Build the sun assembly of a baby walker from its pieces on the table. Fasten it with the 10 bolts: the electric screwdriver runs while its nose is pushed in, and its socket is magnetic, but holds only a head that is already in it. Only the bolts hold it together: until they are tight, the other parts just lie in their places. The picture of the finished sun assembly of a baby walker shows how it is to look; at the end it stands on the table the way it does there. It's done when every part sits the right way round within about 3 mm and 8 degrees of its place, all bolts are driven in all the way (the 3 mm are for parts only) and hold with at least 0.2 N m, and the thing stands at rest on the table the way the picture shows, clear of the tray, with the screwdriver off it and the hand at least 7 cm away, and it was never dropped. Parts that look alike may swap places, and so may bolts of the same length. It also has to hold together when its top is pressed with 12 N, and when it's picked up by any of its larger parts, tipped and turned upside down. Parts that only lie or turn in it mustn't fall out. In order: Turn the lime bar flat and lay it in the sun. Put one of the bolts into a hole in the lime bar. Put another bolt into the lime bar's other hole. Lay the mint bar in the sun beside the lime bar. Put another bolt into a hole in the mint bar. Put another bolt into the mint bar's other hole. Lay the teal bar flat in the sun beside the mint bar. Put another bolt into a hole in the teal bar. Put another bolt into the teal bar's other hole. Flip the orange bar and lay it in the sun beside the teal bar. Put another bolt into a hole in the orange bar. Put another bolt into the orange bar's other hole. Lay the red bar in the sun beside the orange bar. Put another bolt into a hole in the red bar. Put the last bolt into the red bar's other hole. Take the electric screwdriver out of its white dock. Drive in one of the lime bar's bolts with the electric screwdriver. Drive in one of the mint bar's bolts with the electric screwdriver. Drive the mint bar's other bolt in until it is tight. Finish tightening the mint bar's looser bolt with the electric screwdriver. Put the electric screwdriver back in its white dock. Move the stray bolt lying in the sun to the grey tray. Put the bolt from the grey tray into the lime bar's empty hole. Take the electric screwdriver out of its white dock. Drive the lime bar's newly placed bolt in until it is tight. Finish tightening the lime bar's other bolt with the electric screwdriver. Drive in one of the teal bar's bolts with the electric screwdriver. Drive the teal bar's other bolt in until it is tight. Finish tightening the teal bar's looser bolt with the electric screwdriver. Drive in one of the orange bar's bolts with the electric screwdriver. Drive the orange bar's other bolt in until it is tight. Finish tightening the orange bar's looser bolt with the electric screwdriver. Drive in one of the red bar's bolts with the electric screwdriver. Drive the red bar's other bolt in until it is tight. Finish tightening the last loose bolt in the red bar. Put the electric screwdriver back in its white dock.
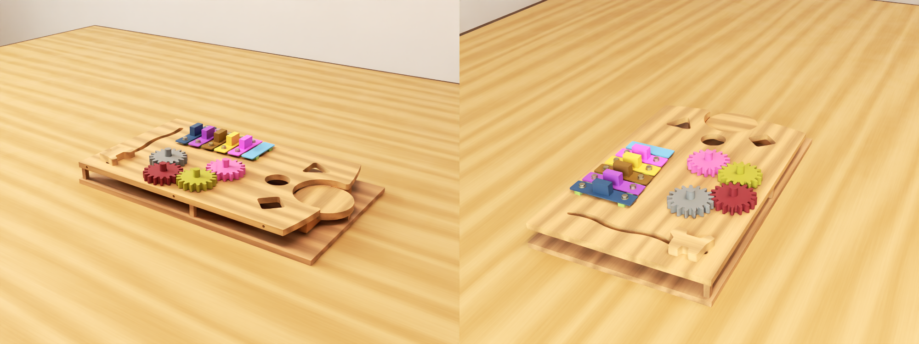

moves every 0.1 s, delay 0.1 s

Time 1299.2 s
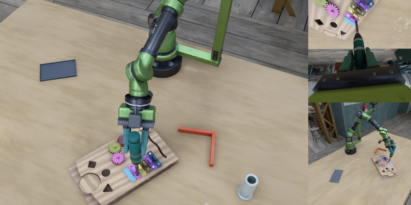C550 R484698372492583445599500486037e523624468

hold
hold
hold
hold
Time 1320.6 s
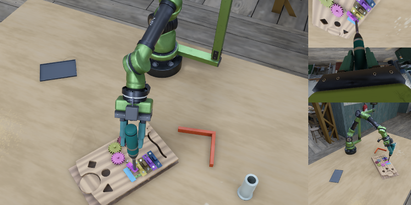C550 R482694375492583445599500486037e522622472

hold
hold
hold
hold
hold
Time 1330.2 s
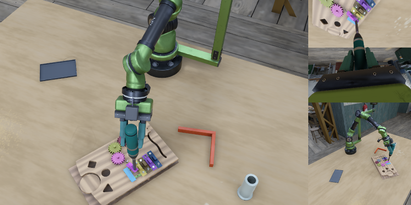C550 R482694375492583445599500486037e522622472

hold
hold
hold
hold
hold
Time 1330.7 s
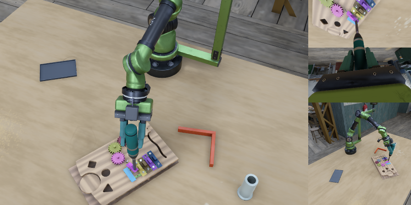C550 R482694375492583445599500486037e522622472

hold
hold
hold
hold
hold
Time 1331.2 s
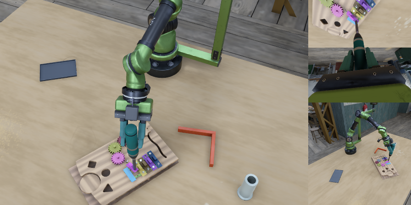C550 R482694375492583445599500486037e522622472

hold
hold
hold
hold
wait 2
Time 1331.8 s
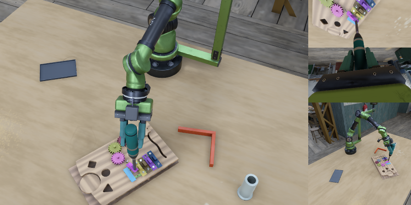C550 R482694375492583445599500486037e522622472

hold
hold
hold
hold
hold
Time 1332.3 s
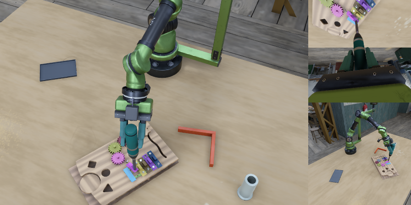C550 R482694375492583445599500486037e522622472

R500500499500502500500
R501501497500504500500
R503503495499506500500
R504504494499507500500
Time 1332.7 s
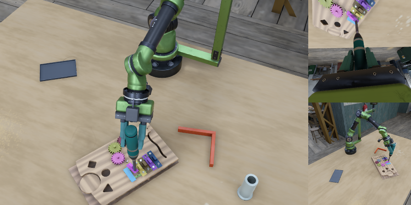C550 R482694374489583446598500481037e523623471

R503505496500506500500
R501503498500505500500
R500502499500503500500
R499502499500502500500
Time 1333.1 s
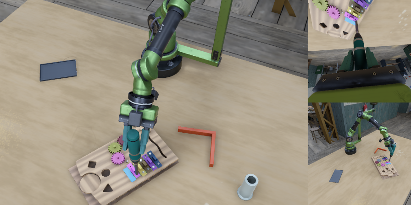C550 R483696372485583447596500474037e527625468

R499502500
R500501501
R500501501
R500502501500499500500
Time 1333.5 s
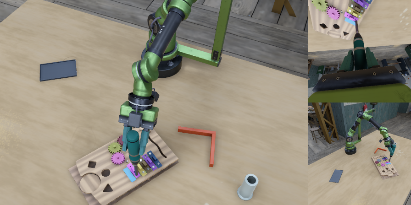C550 R483697372484583447596500472037e528625468

R498503502499493498500
R496503503498486496500
R495502503498482496500
R496503503497481496500
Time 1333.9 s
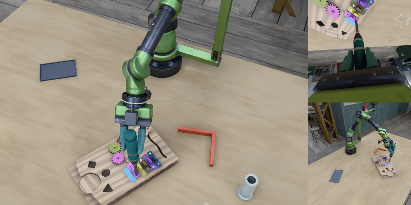C550 R482697373495582443599496486037e522623469

R496503503496482496500
R496503503496482496500
R496503503496481496500
R496503503496481497500
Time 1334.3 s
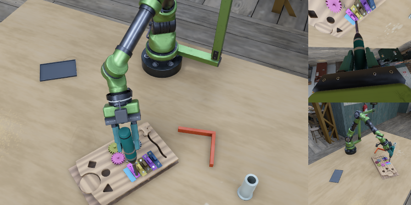C550 R479698374517578439598490514037e510622469

R497503502496482499500
R500503501497482501500
R501502500498482502500
R501502500498482502500
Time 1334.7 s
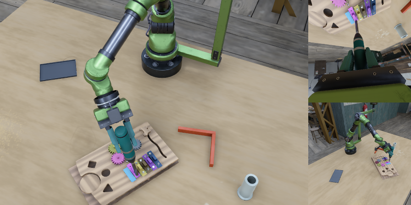C550 R479698375535574442591489541037e503624466

R501503501497482502500
R501503501497482503500
R501502500497482503500
R501503500498483502500
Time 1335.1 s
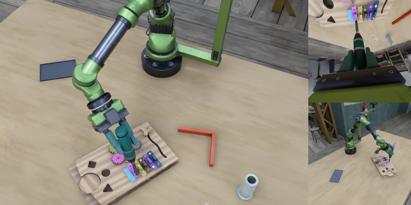C550 R479698375548573451576494565037e497628461

R501503500498489502500
hold
R503502498501499503500
R507501496503500505500
